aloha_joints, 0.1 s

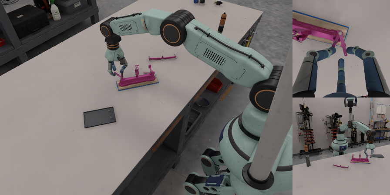R joints -2 60 45 -1 66 -36, 665 28 86, 0 0 -100, 78 63 0, 32, tips 0 -24 146, 21 12 147, -20 12 146. Torso joints 253. Base. Camera -14 649 836, 42 -54 -73, -79 -61 -1
[-0.041, 1.039, 0.780, -0.009, 1.160, -0.632, 0.22, 0.000, -0.024, 0.146, 0.021, 0.012, 0.147, -0.020, 0.012, 0.146, 0.253, 0.000, 0.000, 0.000]

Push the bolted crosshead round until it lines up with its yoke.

[-0.038, 1.041, 0.776, -0.009, 1.163, -0.628, 0.24, 0.000, -0.026, 0.148, 0.021, 0.012, 0.146, -0.021, 0.012, 0.146, 0.253, 0.000, 0.000, 0.000]
